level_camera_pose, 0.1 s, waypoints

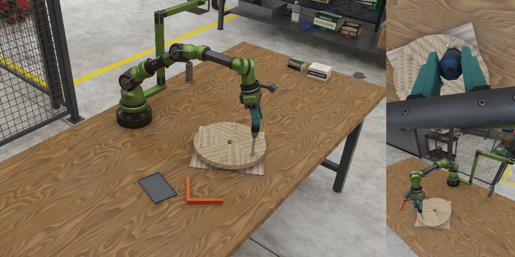R 261 852 1308, 29 95 -8, -30 1 -95, 31. Camera 1079, 1 57 82, 100 -2 0
R565713577529595492470501405031

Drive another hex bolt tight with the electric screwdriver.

R565714577529595492470501405000
